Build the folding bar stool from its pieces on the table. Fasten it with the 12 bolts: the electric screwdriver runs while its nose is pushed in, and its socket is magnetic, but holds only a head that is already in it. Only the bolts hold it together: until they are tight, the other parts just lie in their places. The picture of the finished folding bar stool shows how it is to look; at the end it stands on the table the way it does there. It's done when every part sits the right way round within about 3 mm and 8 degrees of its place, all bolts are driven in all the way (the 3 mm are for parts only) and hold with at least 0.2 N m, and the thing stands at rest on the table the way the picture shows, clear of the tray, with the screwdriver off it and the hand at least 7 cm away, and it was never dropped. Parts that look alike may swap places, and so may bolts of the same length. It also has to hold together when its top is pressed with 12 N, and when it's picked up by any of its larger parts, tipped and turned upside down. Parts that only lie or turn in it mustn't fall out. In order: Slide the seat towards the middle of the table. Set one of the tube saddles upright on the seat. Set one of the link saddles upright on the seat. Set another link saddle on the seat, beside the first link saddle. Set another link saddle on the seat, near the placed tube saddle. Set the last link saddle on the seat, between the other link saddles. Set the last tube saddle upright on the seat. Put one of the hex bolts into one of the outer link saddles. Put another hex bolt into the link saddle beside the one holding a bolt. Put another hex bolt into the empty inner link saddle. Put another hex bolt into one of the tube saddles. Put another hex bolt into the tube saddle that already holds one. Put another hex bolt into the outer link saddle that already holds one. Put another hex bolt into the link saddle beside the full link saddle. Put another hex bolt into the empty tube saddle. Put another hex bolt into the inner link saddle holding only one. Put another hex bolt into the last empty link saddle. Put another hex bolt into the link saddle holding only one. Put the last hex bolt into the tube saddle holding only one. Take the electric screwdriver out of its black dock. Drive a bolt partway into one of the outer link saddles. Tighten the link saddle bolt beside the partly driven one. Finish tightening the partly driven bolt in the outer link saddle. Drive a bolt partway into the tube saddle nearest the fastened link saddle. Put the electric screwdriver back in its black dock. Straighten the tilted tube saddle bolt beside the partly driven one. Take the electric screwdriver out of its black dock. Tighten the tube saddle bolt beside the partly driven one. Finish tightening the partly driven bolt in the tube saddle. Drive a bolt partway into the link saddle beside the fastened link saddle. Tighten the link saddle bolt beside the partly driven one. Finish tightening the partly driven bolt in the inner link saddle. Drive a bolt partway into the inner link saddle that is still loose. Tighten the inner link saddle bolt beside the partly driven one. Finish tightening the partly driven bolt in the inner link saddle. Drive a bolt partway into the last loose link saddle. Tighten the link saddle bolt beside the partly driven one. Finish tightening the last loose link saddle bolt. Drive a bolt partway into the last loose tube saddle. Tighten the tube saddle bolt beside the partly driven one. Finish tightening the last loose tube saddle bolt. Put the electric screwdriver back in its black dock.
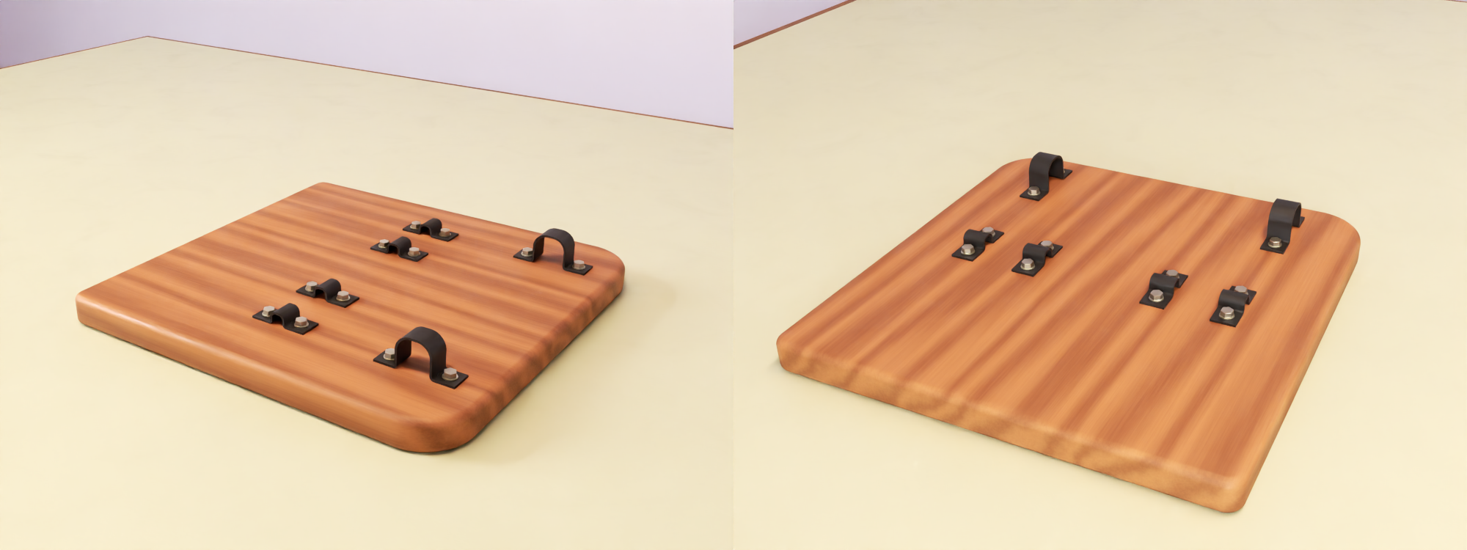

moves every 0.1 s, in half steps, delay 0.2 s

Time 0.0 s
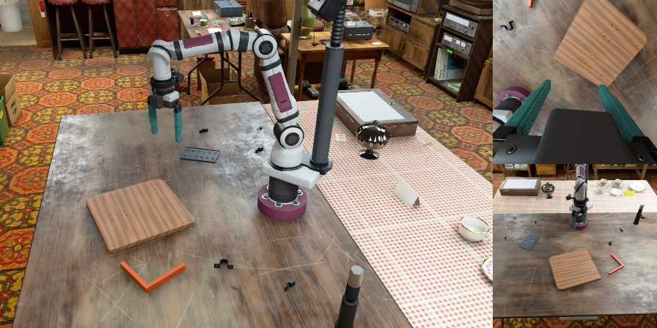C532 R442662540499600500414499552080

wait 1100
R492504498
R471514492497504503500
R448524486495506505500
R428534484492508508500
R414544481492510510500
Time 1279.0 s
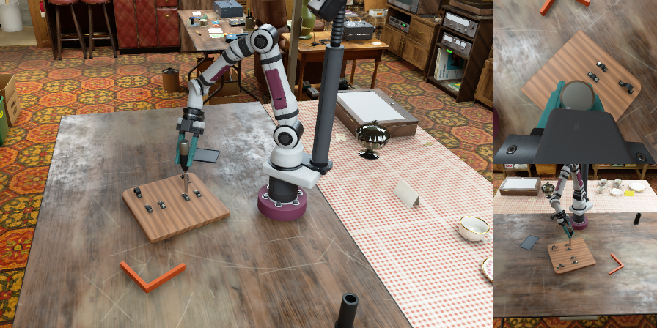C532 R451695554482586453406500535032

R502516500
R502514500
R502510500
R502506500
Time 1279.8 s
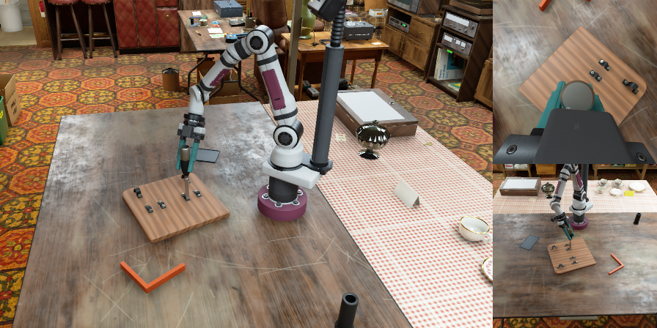C532 R452700554482586453406500535032

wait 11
R498498500
hold
hold
hold
hold
hold
hold
hold
R500504500
R500514500
R500516500
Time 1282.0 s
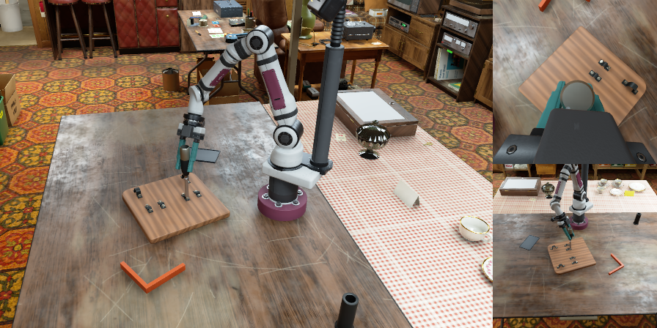C532 R452700554482586453406500535032

hold
hold
hold
hold
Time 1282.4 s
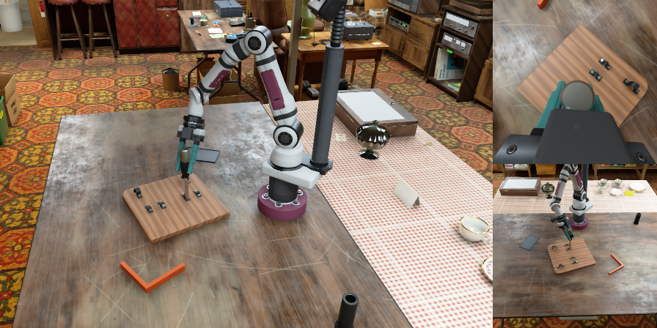C532 R452702554482587453407500536032

hold
hold
hold
hold
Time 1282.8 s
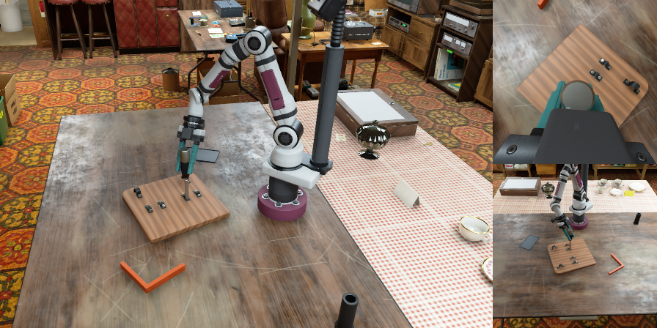C532 R452702554482586453407500536032

hold
hold
hold
hold
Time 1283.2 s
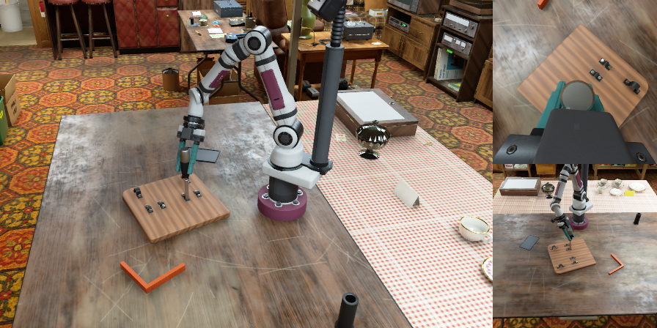C532 R452702554482586453407500536032

hold
R500506498
R500510498
hold
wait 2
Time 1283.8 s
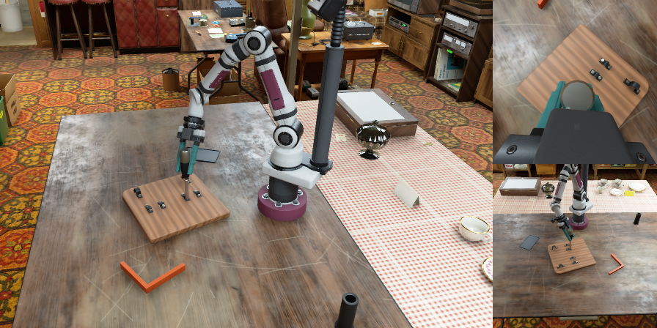C532 R452703553482587453407500536032

hold
hold
hold
hold
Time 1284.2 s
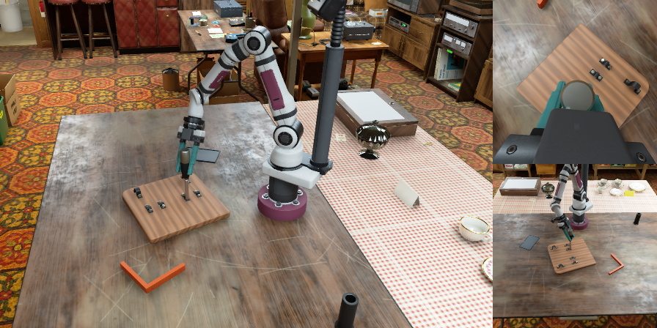C532 R452703554482587453407500536032

hold
hold
hold
hold
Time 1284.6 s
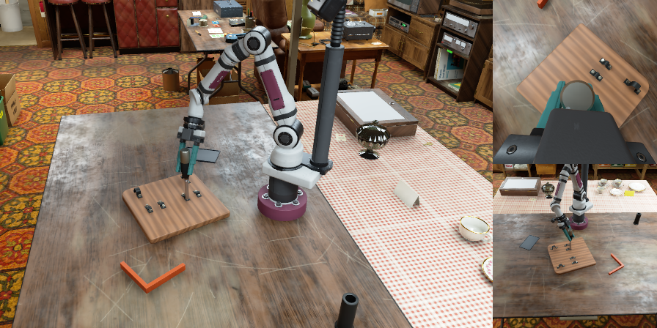C532 R452703553482587453407500536032

hold
hold
hold
hold
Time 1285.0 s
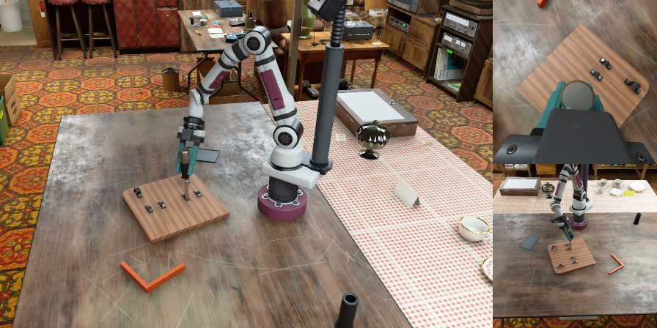C532 R452703553482587453407500536032

hold
hold
hold
hold
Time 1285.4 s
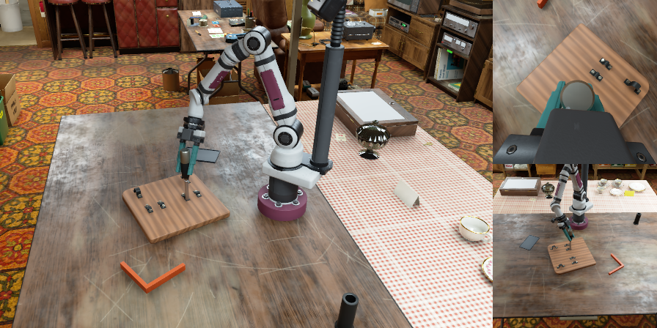C532 R452703553482587453407500536032

hold
hold
hold
hold
hold
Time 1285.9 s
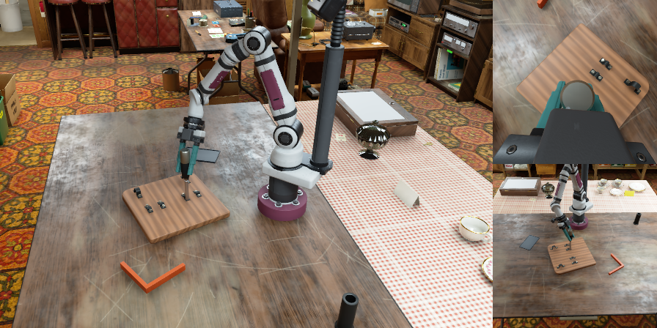C532 R452703553482587453407500536032

hold
hold
hold
hold
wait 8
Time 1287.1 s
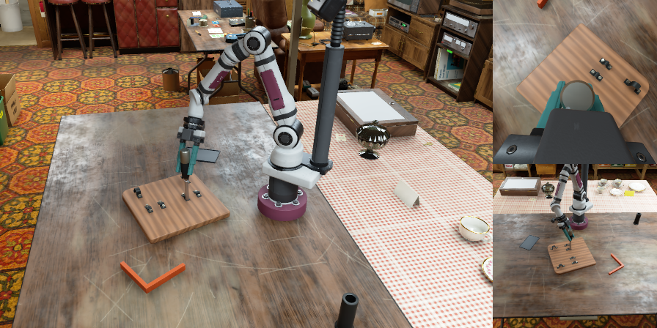C532 R452703553482587453407500536032

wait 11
R500500500
R500490500
R497478503
R491464512
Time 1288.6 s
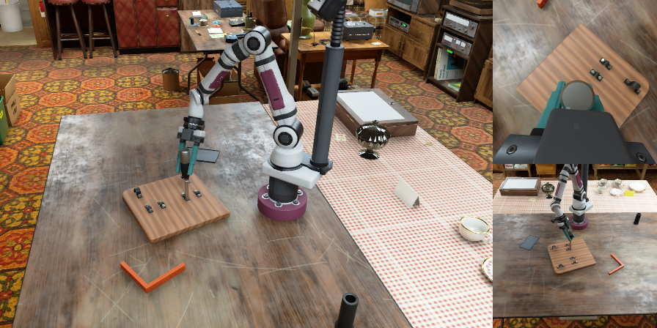C532 R452703554482586453407500536032

R487460520
R486472526
R487486522
R494494511
